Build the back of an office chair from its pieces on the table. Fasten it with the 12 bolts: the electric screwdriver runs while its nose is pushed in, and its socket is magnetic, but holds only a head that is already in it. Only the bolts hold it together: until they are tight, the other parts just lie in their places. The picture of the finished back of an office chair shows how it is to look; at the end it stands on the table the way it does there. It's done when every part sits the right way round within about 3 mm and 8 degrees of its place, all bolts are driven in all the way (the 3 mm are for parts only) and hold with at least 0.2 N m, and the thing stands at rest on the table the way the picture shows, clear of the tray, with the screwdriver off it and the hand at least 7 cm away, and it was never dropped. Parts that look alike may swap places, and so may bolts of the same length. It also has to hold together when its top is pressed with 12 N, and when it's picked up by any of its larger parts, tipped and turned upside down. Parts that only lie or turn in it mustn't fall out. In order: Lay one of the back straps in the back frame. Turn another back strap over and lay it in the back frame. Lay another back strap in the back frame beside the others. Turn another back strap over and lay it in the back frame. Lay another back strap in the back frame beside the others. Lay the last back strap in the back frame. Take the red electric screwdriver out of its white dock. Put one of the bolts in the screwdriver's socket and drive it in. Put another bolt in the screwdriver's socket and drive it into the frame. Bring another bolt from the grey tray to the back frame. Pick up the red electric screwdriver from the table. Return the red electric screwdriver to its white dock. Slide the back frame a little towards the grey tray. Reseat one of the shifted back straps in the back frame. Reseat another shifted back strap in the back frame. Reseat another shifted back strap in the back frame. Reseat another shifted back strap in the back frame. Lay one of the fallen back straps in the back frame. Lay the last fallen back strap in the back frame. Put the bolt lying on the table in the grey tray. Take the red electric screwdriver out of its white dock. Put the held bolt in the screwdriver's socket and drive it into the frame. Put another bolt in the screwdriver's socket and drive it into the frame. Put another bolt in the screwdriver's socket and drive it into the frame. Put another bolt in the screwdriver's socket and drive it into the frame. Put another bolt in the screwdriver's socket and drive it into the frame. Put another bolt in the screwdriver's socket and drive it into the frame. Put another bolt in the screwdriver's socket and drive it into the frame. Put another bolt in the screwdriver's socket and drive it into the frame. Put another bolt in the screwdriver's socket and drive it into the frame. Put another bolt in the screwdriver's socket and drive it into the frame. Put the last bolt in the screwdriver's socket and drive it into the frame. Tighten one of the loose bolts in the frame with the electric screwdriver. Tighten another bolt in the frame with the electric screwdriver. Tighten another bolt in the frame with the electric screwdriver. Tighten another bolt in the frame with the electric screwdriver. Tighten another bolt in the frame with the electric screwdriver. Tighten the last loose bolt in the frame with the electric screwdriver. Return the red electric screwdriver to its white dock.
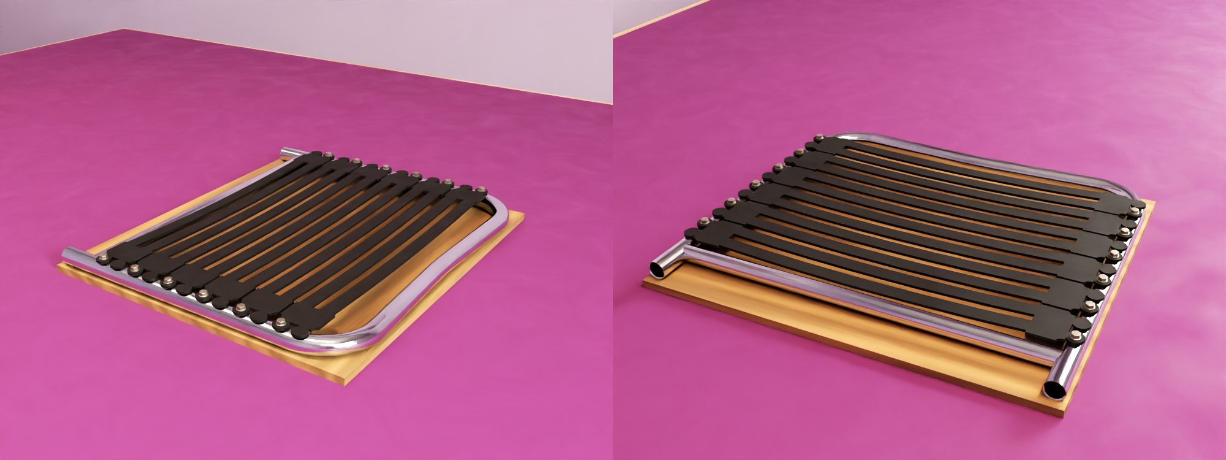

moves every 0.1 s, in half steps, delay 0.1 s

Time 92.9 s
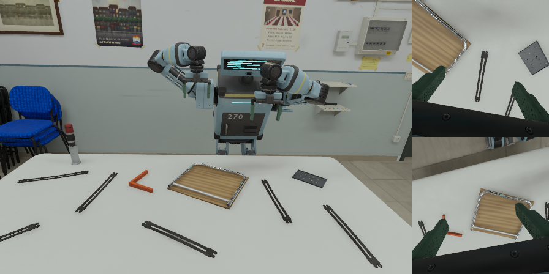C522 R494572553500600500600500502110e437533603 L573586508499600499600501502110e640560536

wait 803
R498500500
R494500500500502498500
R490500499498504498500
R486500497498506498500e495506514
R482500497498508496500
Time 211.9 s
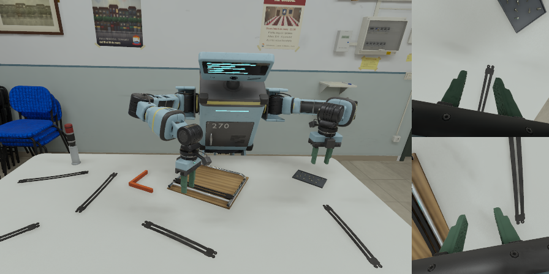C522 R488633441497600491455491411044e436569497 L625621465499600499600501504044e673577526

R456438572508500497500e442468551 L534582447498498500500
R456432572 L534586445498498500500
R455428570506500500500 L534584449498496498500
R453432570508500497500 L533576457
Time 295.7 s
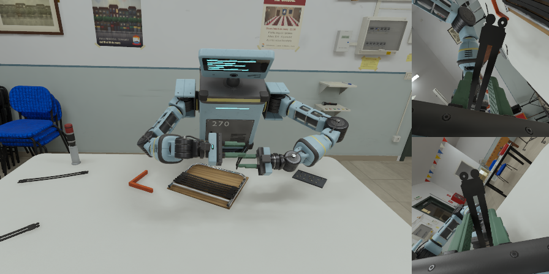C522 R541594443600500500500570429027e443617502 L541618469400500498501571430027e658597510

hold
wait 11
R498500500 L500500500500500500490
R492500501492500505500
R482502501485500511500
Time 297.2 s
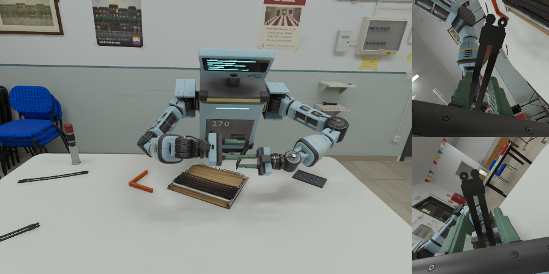C522 R541594443600500500500570429044e442617502 L541618469400500498501571430027e658597510

R470504500475498518500
R462506499470496520500
R474502500479498514500 Le500514504
Le503532510
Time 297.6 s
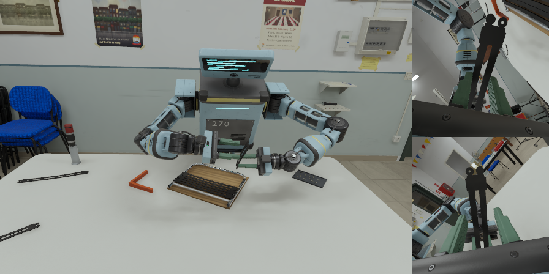C522 R535594443599512501494556418044e438612503 L541618469400500498501571430027e658597510

Le501540514
Le499540514
Le497540514
Le497542514
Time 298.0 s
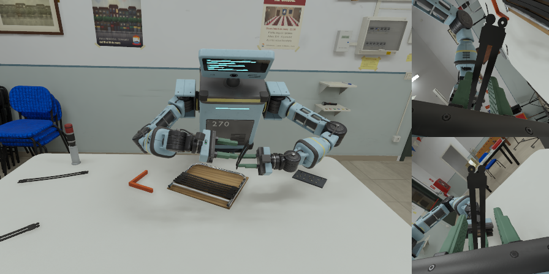C522 R534594443599514500493554416044e437612503 L541618469400500498501571430027e658604513

Le495542514
Le491542515
Le489542515
Le487544517
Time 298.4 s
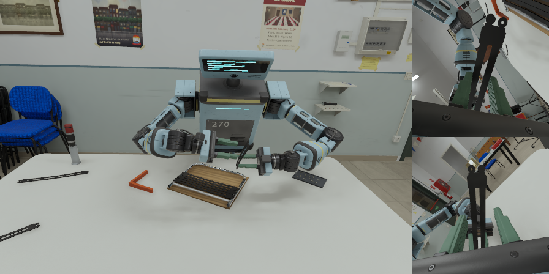C522 R534594443599514500493554416044e437612503 L541618469400500498501571430027e657613516

Le485544517
Le481546518
Le477548518
Le475548518
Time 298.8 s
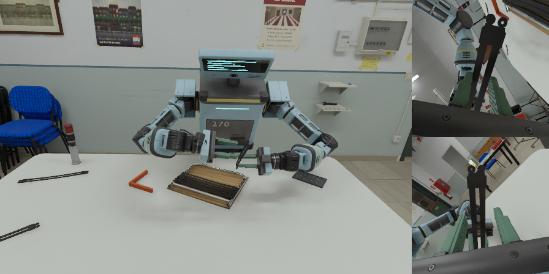C522 R534594443599514500493554416044e437612503 L541618469400500498501571430027e654623520

R484502499485496509500 L498502500498500498500e483532511
R456504500462492525500 L498506502491500493500
R436506503451488534500 L498512506485500483500
R432508507447482538500 L497520512478500476500
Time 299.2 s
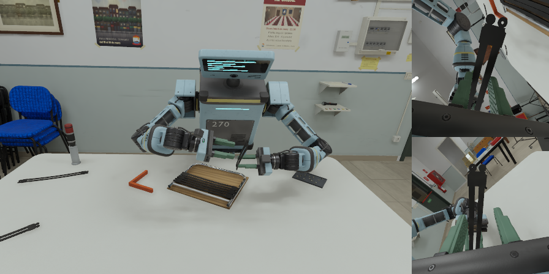C522 R530595443597522501491541409044e435609503 L540619469400502498503569428027e651629522

R435510513447478538500 L497526516471500468500
R435508519449476538500 L499530516465502461500e520448480
R436508527453472538500 L501534518462506455500
R439506535455468538500 L503536518462508455500
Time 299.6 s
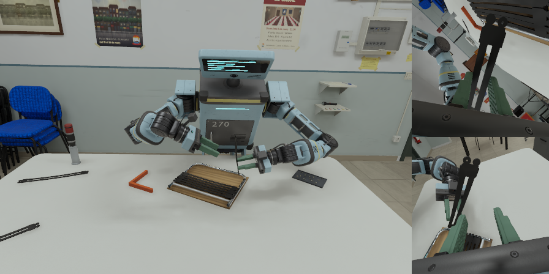C522 R515596446587549500500500400044e428601505 L540624472403525496516550415027e655620519

R445506537461466535500 L503532516466510457500e496466476
R451504534467468533500 L503528516471512460500e486486477
R455504534468468531500 L501526516473514462500e469526486
R453504536468462533500 L499528516473518460500e459534485
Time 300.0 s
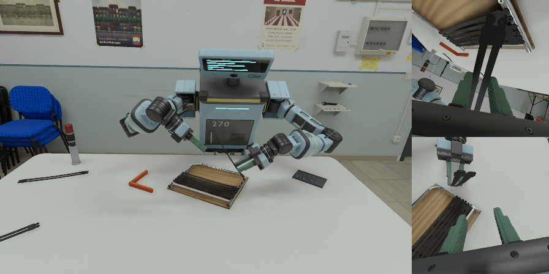C522 R503597453571570501528473408044e422595508 L540631476416554493521520404027e655612513

R447502538469456535500 L499530518472520456500
R445506541471454536500 L503532518472522452500
R443504543473452538500 L505530518474526452500
R439506541477450538500e481472518 L505528516478528452500
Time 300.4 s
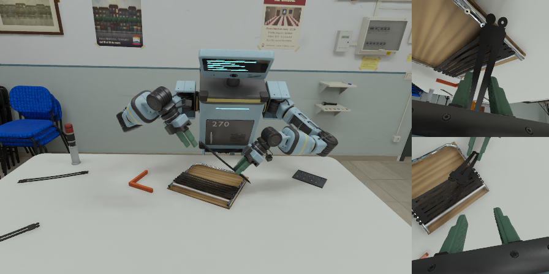C522 R492598462550586501563464431044e418590511 L540638480437577490508494401027e647614508

R437504539481448538500e476458524 L505528518482530451500
R435502539485446537500e472446530 L507528517484530453500
R437500539489446537500e474446532 L509526517488530455500
R445500535493452533500e478452530 L509522517491528459500e443478468
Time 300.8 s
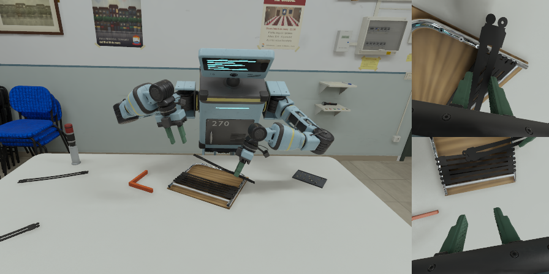C522 R478599471524597501592478467044e413581516 L541645484466593489481481404027e636607499

R454502526496460526500e484462523 L505520514493524464500
R467500519499472518500 L503516512498518474500
R481494512499482512500e495482510 L502504504499512484500
R491500507
